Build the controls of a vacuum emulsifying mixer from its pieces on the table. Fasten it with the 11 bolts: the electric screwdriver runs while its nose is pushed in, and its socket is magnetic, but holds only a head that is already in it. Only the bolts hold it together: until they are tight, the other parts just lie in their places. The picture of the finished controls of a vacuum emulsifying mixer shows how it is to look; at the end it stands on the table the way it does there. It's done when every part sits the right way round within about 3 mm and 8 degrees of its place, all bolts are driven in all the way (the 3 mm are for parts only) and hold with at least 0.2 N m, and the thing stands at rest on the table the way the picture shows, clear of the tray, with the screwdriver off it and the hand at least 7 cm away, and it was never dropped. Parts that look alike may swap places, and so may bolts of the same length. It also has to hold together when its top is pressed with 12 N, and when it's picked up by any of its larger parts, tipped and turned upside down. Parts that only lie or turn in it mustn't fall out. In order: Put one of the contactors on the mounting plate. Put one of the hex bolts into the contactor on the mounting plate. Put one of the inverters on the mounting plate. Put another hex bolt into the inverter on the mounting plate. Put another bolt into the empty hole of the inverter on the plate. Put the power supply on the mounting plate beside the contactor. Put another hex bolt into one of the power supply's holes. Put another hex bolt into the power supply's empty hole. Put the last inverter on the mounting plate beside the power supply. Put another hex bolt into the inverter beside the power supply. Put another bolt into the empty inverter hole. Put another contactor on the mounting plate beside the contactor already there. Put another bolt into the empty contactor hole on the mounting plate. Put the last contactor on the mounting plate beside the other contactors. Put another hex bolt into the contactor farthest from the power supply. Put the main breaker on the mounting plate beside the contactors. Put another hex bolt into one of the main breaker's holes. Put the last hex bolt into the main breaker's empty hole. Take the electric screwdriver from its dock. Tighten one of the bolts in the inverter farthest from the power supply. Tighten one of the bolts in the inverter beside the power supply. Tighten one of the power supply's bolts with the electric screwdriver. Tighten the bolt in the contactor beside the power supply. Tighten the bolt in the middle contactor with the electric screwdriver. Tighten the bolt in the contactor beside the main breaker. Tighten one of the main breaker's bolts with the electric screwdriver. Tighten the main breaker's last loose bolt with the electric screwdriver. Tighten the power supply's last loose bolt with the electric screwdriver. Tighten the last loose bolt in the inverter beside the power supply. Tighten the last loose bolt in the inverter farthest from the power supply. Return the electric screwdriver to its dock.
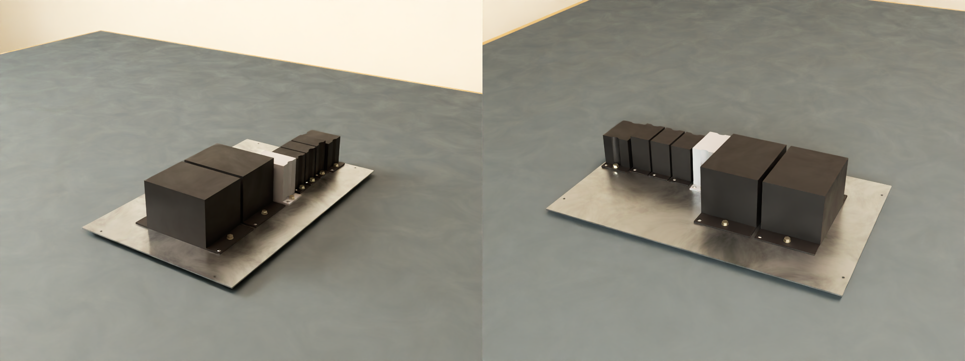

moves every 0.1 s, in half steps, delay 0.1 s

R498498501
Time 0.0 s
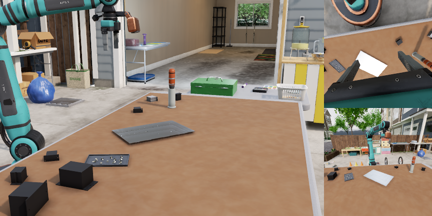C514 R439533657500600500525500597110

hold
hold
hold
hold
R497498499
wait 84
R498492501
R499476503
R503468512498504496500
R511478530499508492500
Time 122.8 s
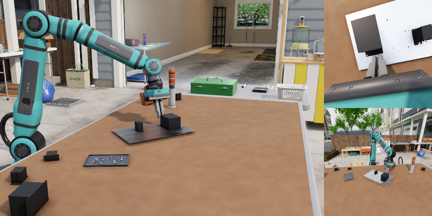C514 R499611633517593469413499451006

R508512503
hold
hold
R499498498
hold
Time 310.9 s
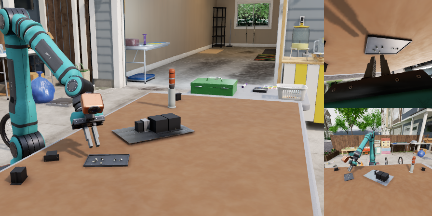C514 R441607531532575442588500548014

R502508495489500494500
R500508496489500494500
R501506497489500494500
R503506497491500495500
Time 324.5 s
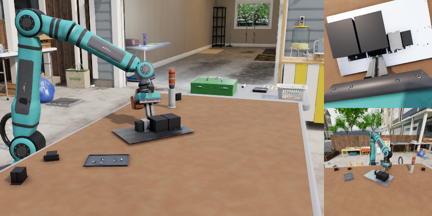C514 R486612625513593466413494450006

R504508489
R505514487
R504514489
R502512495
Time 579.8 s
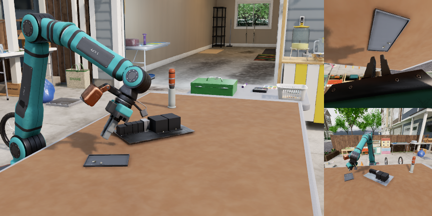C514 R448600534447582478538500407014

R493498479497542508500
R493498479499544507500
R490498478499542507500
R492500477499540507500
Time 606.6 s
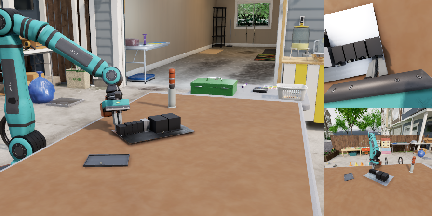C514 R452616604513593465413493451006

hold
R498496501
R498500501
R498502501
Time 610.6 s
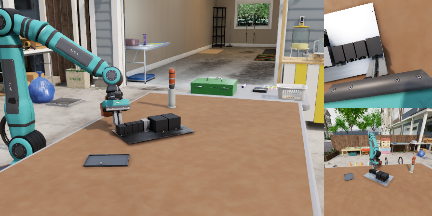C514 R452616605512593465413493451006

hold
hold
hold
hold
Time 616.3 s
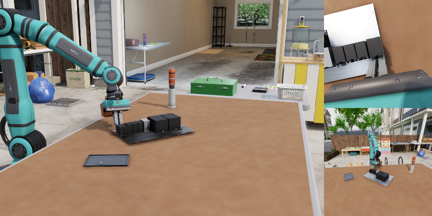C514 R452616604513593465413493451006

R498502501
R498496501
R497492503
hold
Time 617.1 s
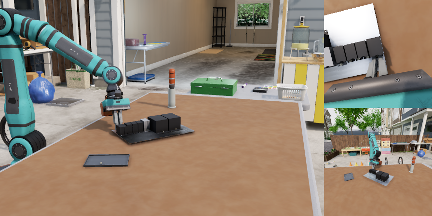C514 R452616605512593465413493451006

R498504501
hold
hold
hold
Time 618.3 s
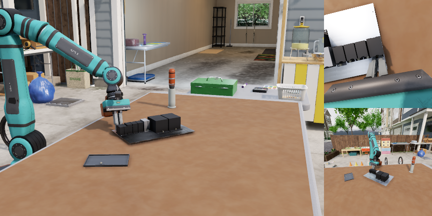C514 R452616605513593465413493451006

hold
hold
hold
hold
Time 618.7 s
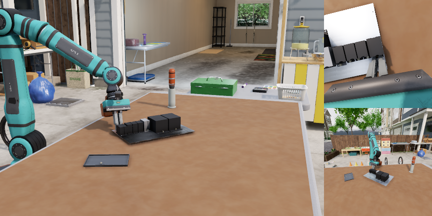C514 R452616605513593465413493451006

hold
R496498502
R496494500
hold
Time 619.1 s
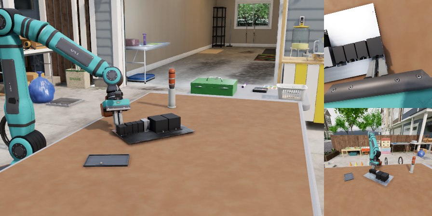C514 R452616605513593465413493451006

hold
R498498501
R498502501
R498504501
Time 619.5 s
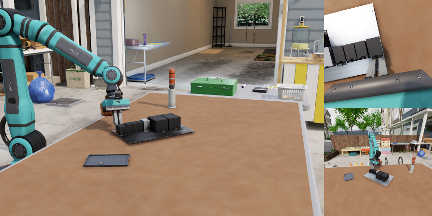C514 R452615604512593466413493451006

R500504500
hold
hold
hold
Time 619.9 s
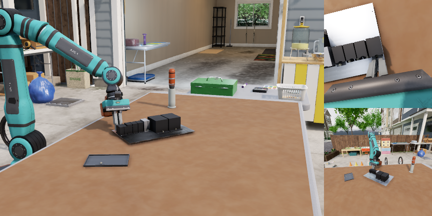C514 R452616605512593465413493451006

hold
hold
hold
hold
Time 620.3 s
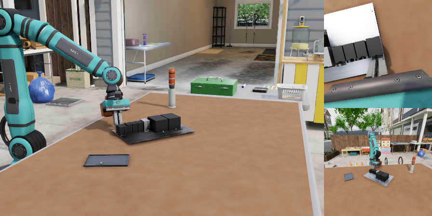C514 R452616605512593465413493451006

hold
hold
hold
hold
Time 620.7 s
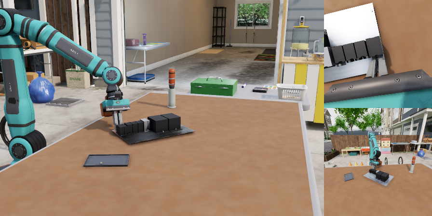C514 R452616605512593465413493451006

hold
hold
hold
hold
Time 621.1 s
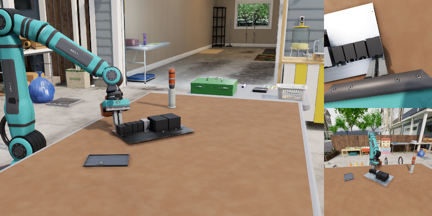C514 R452616605512593465413493451006

hold
R498500501
R498496501
R500492500
R500490500
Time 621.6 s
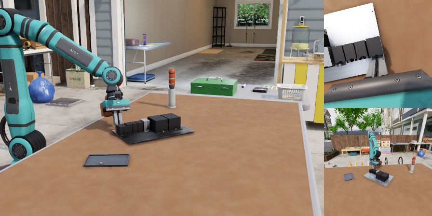C514 R452615605512593465413493451006

hold
hold
hold
hold
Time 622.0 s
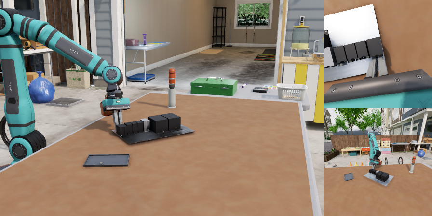C514 R452615605512593466413493451006

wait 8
R496496502
R492482508
R488468516
R482454519500508500500
R479450516503516501500
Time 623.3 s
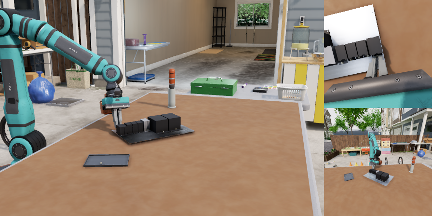C514 R451611606512593465413493451006

R482456504504528500500
R488466492505534502500
R490476482505540502500
R492484477504542500500
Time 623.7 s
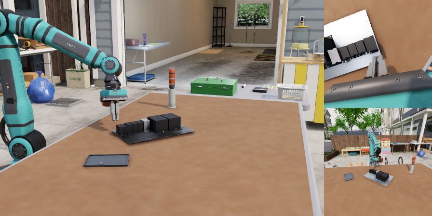C514 R448604606505594467405494470006

R492490477506544499500
R492492477506544499500
R493494479506544499500
R493494479506544499500
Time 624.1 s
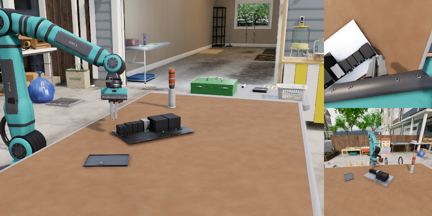C514 R447602602497595470400495494006

R495496478505544498500
R497498479505544498500
R497500479505544496500
R497500479507544495500
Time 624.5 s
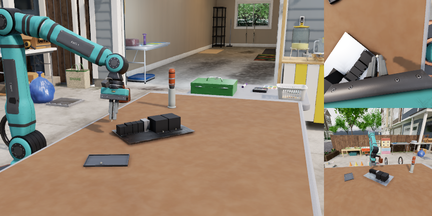C514 R446602598490596476402496521006

R498500481507544495500
R497500479507544495500
R498500481507544495500
R497498479506544493500
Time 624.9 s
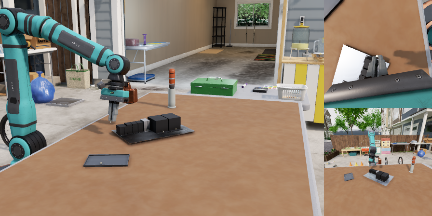C514 R446603594487598484414497551006

R499498478504542494500
R501498478503542492500
R501498478503544492500
R501498478505544491500
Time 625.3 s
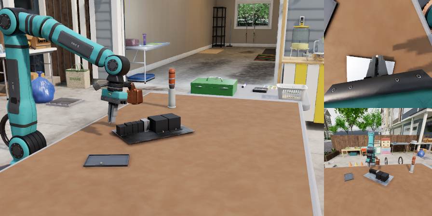C514 R447603590488599490431499572006

R499498478505544491500
R500498480502542490500
R500498480500542491500
R502498480500544491500
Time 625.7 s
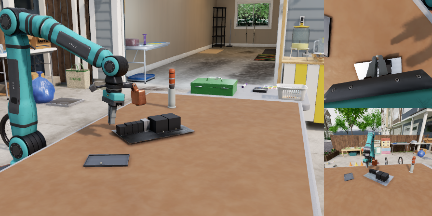C514 R447603587491599495450500587006

R501498478502544490500
R501498478501544488500
R502498480500542489500
R501498478500542489500
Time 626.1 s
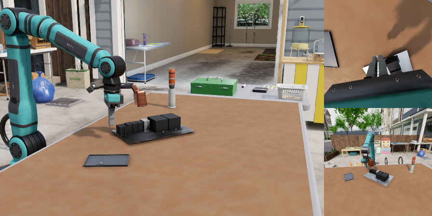C514 R447603583496600498476501597006

R501498478498542490500
R500498476498544490500
R500498476498544490500
R501498478497542488500
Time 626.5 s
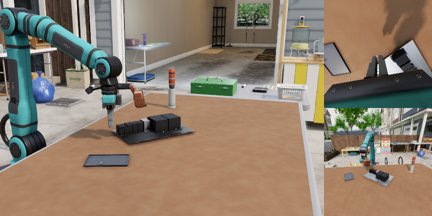C514 R448603578503600498507502600006

R500498480496538491500
R499496483496534491500
R500498485497530493500
R501498487498524495500
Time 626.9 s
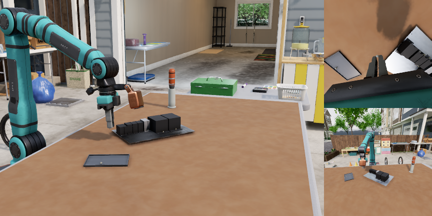C514 R448603574507600495528503596006

R500498489498520496500
R499498492498518496500
R499498492498518496500
R499498492497516497500
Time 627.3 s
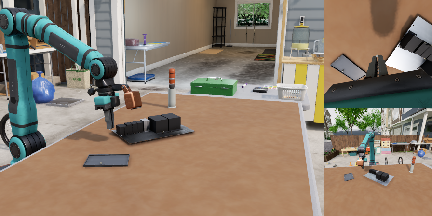C514 R448603572509599493540502592006

R499498494497510497500
hold
hold
hold
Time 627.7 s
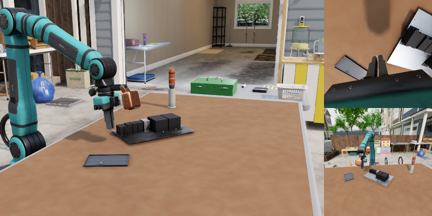C514 R449603571510599491546503589006

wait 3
R497498499500502500500
R498498495499510498500
R500498491498518496500
R499498487498522495500
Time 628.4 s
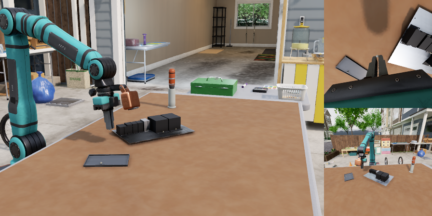C514 R448603570511599490550503586006

R500496485496526495500
R499496483495530493500
R500496480495536493500
R499498477492540492500
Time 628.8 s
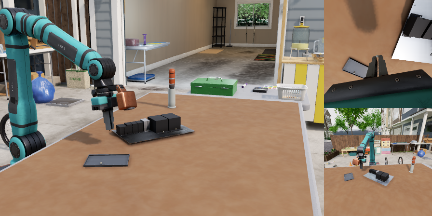C514 R449603567512598486566503576006

R500498474492542492500
R500496474490542493500
R500496474491542495500
R498496475491544495500
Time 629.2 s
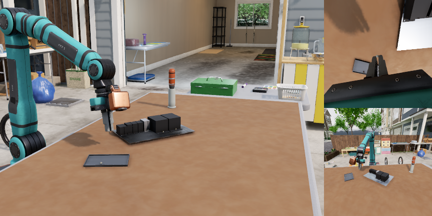C514 R449603562511597478583502555006

R496498476491544495500
R496496476489544496500
R496496476489542496500
R498498475490542498500
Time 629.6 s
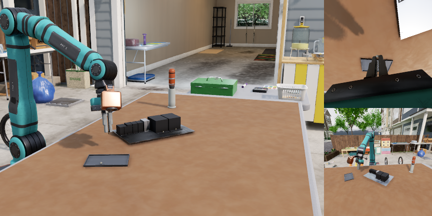C514 R448602557507595470596502527006

R496498476490544498500
R496498476490544498500
R496496476488544499500
R496496476489544500500
